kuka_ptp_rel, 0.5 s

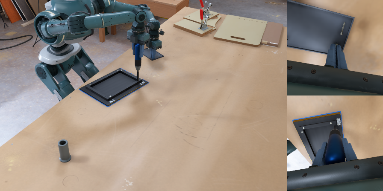R joints 114 19 -104 80 -67 89 -23, 503 -73 191, 0 -1 -100, 99 -17 1, 35. L joints 62 51 -66 108 -106 97 118, 438 232 15, 1 0 -100, 91 -42 0, 2. Torso joints 270. Base. Camera 1247 -1395 991, -39 72 -58, 88 48 2

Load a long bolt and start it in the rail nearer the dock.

R: PTP_REL {A1 2.91, A2 -1.44, A3 1.52, A4 -1.80, A5 2.47, A6 3.14, A7 0.22}
R: GRIP(0.0)
L: PTP_REL {A1 1.75, A2 1.32, A3 1.81, A4 4.27, A5 -2.04, A6 -2.87, A7 -5.72}
L: GRIP(0.0)
